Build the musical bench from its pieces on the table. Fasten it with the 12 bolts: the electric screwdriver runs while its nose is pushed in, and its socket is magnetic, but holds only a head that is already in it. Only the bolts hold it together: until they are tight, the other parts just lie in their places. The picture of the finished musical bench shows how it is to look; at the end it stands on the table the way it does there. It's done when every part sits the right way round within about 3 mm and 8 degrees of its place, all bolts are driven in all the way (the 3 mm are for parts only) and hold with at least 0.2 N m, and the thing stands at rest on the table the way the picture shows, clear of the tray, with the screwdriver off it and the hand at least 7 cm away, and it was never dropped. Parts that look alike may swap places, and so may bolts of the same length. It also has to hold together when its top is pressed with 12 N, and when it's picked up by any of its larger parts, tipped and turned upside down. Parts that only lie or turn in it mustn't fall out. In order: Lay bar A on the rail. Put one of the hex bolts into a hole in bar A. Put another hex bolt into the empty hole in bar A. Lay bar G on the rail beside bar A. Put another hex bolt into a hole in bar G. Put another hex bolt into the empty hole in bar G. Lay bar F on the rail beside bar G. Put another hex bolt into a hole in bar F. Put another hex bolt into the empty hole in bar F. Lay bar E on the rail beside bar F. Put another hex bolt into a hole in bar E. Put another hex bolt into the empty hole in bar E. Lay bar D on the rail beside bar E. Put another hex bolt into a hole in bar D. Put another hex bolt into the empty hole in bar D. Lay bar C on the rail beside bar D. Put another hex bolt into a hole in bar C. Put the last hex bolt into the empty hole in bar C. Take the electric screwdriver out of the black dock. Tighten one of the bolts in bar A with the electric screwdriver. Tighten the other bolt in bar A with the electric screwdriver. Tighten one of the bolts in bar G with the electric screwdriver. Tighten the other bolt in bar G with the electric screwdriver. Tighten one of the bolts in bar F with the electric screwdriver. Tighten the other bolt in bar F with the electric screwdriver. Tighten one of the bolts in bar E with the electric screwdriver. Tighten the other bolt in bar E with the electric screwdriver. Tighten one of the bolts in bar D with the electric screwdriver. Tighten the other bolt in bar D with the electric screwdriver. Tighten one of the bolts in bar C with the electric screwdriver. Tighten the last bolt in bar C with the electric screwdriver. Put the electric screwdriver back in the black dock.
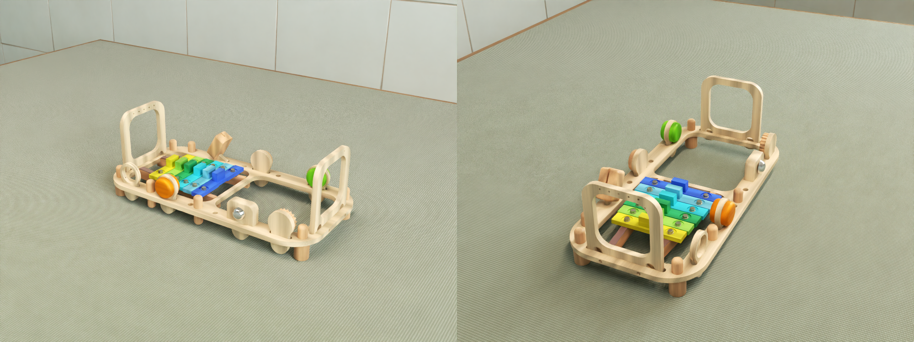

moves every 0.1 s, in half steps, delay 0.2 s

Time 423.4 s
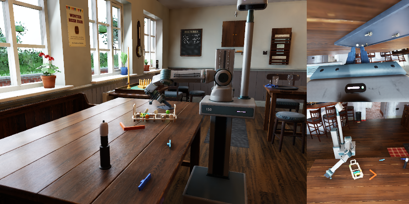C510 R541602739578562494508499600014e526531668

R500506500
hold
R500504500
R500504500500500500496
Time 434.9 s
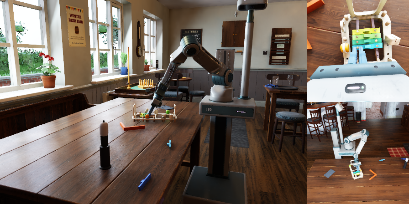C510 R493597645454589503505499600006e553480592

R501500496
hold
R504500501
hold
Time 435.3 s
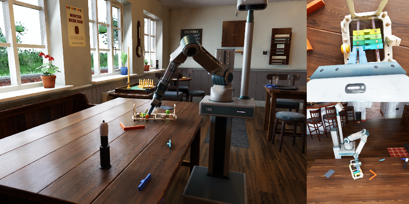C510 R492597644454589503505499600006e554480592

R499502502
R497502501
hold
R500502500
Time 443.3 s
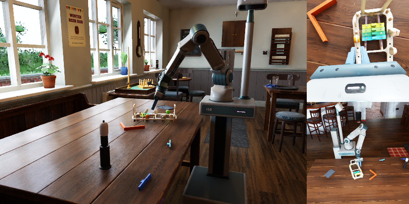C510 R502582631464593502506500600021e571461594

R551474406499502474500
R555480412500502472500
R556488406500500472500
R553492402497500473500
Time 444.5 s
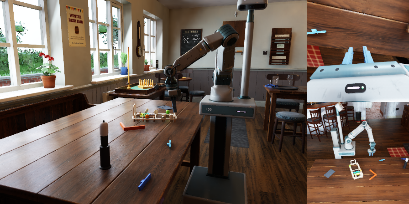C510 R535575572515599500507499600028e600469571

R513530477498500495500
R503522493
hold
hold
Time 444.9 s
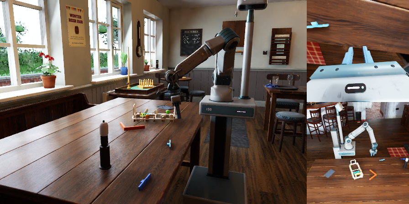C510 R538581566519598500507499600028e599472568

R500500500
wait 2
B505500500
B518500500
B533500501
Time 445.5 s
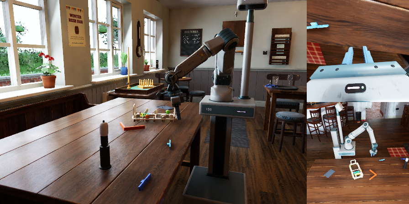C510 R538582566519598499507500600028e598473567

R500502494501500498500 B546500503
R504502495 B555500504
R503500497 B558500503
B555501502
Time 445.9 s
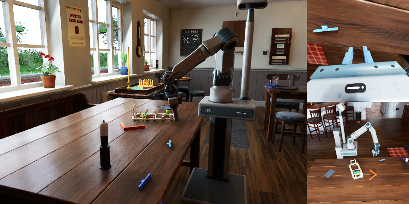C510 R533581552520598499507500600028e591473551

B548501502
B536501501
R499500504 B521500499
R497498507
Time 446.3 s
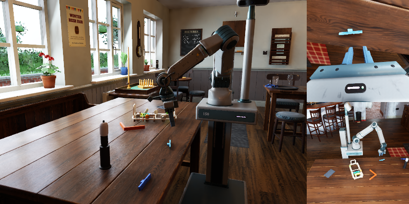C510 R526582532520598499507499600028e586473534

hold
hold
R498502499500502500500
hold
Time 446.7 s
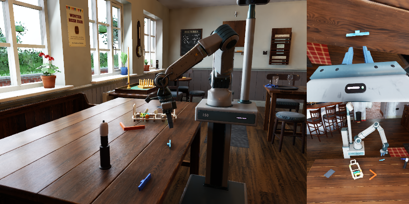C510 R524581528520598499507499600028e584473529

hold
R502498501
hold
R501500498
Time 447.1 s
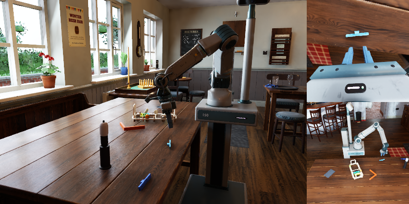C510 R524582528520598499508499600028e584473530

hold
R500500500
hold
R501506503
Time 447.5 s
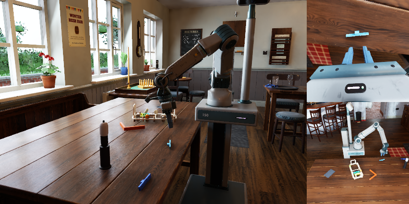C510 R524582528520598499508499600028e584473530

R501516503
R502528501
R503540499500498500500
R501542496
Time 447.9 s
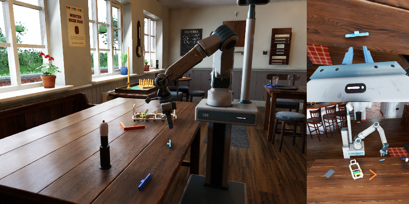C510 R524583528520598499508499600028e583474529

R501538498
R500526500
R502518501
R502508501
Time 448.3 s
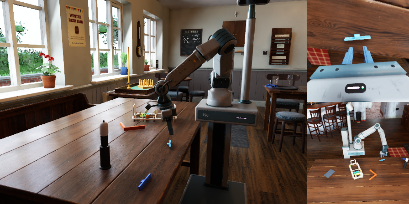C510 R524592528520598499507499600028e580479526

hold
hold
R500500500
hold
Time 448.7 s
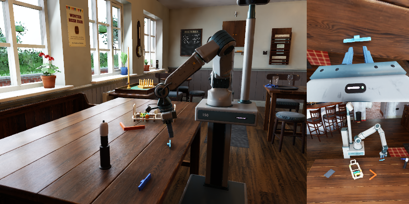C510 R525594528520598499507499600028e580480526

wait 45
R499502502501500498500
R497504501501500492500
R494508500498500482500
R491512501497500473500
R491514501497500464500
R492514499498500461500
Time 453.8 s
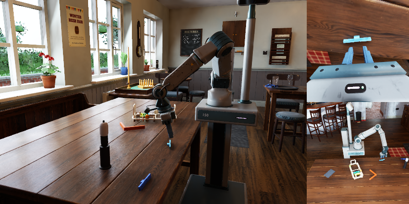C510 R524595528529596499507499600028e573483526

R491514501498500461500
R494514500496500460500
R494514500495500462500
R494516500497500463500
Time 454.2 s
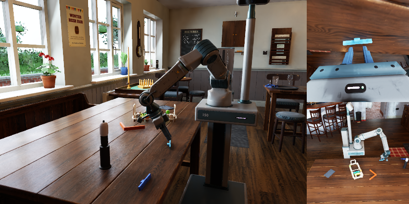C510 R523597528551586498507499600028e560491528

R496514500498500467500
R497514503497500473500
R499510502496502481500
R500508500499502487500
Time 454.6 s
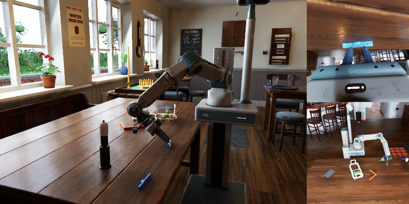C510 R522600528574567496506499600028e544506534

R500506500
R498508499
R501508498
R500506500
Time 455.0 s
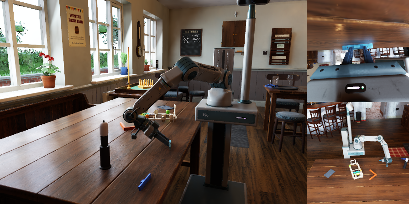C510 R522602528579561495507499600028e541510535

R500506500
hold
R500504500
R500502500500500500496
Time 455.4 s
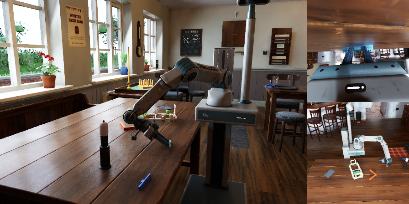C510 R522604528579561495507499600028e541511535

hold
hold
R500500500500500500496
hold
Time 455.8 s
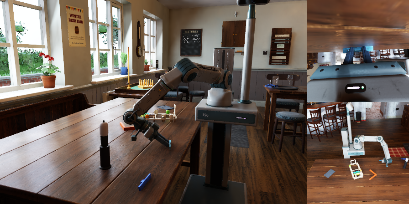C510 R522604528579561495507499600024e541511535

R500500500500500500496
hold
R500498500500500500496
hold
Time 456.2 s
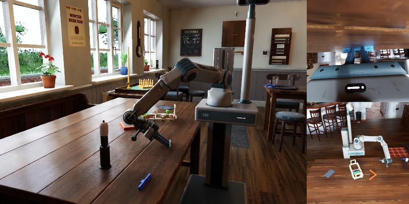C510 R522604528579561495507499600017e541511535

R500500500
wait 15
R500494500
R499478502
R498462512
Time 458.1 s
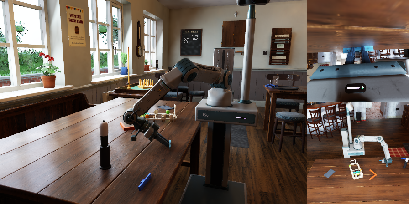C510 R522604528579561495507499600017e541511535

R494448536
R493442564499500502500
R488448587500500506500
R486460597501498513500e507450516
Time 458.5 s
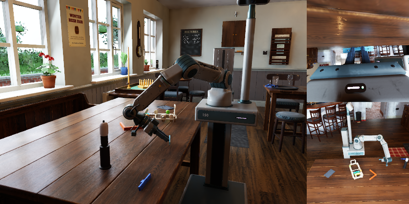C510 R521597531579561495507499600017e542505536

R485470599504498523500
R487474596503498531500
R485476599503498537500
R484476603504498540500
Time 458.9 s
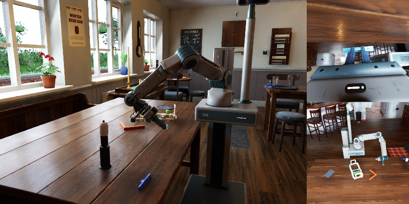C510 R518588551572569495507500600017e543494540

R485478606504498545500
R485478606505498547500
R484480608505500549500
R482484609504498551500e529440535
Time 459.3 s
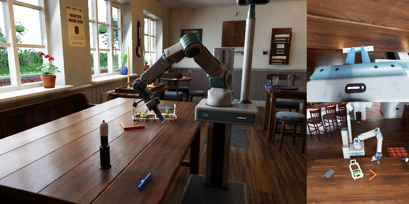C510 R515583572549587497506500600017e548479544

R480490606503498553500
R484492603505500553500
R489494607505500553500
R492496609504500551500
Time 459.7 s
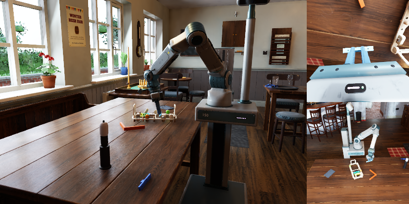C510 R511580595515599499505500600017e554466552

R492498600504500546500e498442615
R491498589504500540500
R491500589503500537500e474490573
R489502594503500537500
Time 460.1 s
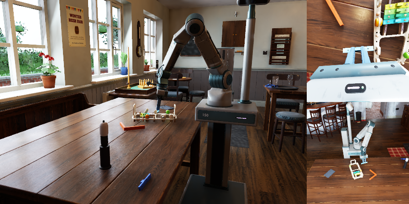C510 R508580617479598501505500600017e555452573

R484506597503498536500
R480512595504498534500
R482520581502498529500
R485526561503500520500
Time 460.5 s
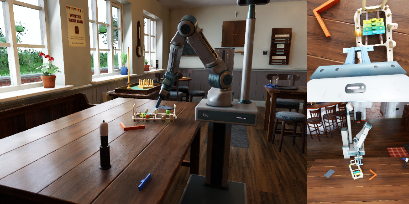C510 R505581639451587503505500600017e542458588

R489526539501500513500
R493524519501500509500
R495516507
hold
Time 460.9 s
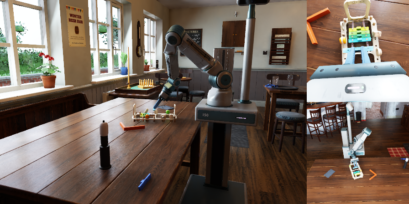C510 R502585650441580503505499600017e532466595

hold
hold
hold
hold
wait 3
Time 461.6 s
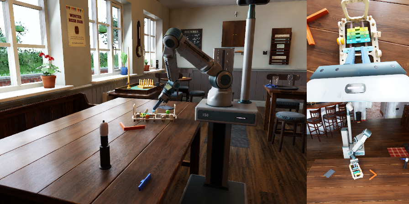C510 R502587651439579504505499600017e529469596

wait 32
R500502500
R496508500
R490514503
R486524503
R482530502
R482528502500502500500
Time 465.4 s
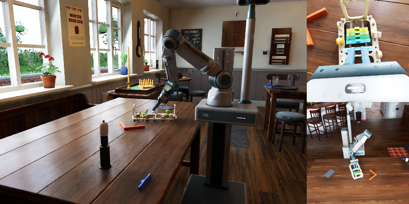C510 R500589651439579504505499600017e528471596

R486522503
R492514503
R496508500
R494504498
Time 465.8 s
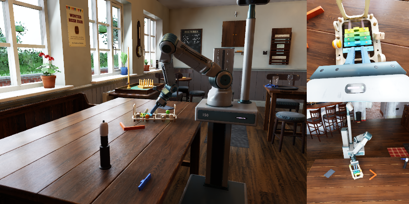C510 R497595652439579504506500600017e523477596

R494504498
R496504500
R497506501
R497506501
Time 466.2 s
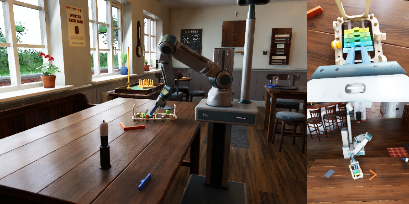C510 R496596652439579504506499600017e523478596

hold
R500502500
hold
hold
hold
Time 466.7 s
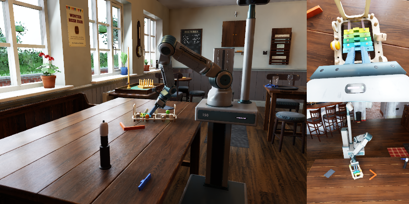C510 R495597652439579504506499600017e522479596

hold
hold
hold
hold
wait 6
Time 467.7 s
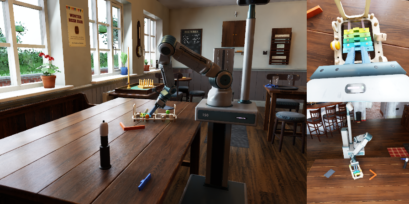C510 R495597652439579504506499600017e522479596

hold
hold
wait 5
R500502500500500500515
R500502500500500500511
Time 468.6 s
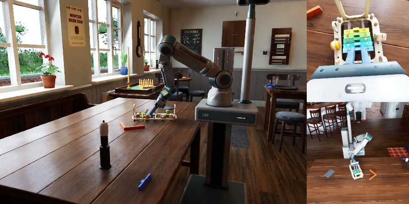C510 R495597652439579504506499600017e522479596

hold
hold
R500496500
R500484500
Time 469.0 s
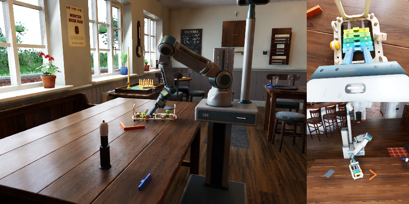C510 R495597652439579504506499600028e522480596

R502468505501504498500
R512456530499522497500
R523454558500542496500
R526466577497554492500
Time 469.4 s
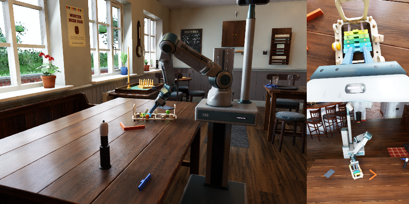C510 R496591654440580508512500599028e526474596

R527480581496560488495
R524490578493560484500
R521492568489558483497
R516494553489548485500
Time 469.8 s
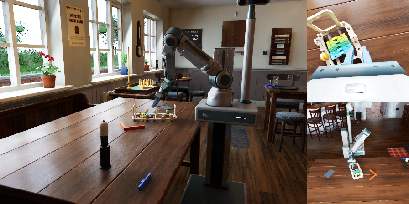C510 R502586671454585527552500586023e532466600

R512494541490538487500
R508496535491532490500e525480551
R507496537491534490497e500502522
R510498536488536491500e466532483
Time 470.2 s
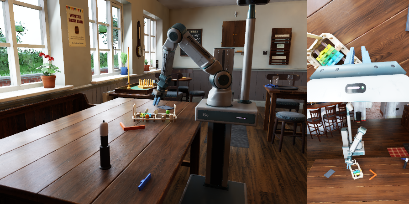C510 R505585680470590532573500568020e537460610

R512498535485538490500
R513500537483544489500
R516498547478552489500
R515498551476556491495
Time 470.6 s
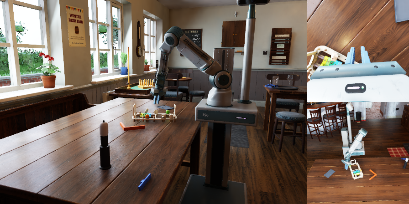C510 R507585687485595529588500547017e532465609

R516498553476558495500
R513498554477558498500
R511498556478558500500
R512500558482560502500
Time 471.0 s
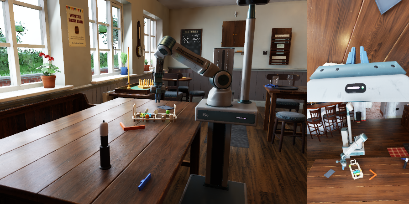C510 R511584699500599513600500502012e521481616

R514502559486562503500
R514502559490562503503
R516502560495562502500
R516502558499562504495
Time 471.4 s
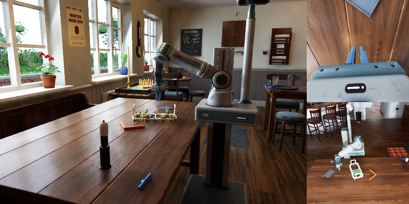C510 R513584710502600502593499463012e520488627

R517500560501562503500
R519500563500562500500
R518500565500562500500
R519502567500562500500
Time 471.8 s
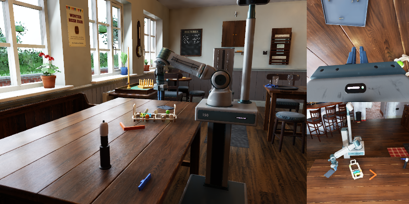C510 R516584723501600500567499426010e521495639

R516504569502562501500
R514508570502562501500
R515506572500562500500
R519508574500560500500
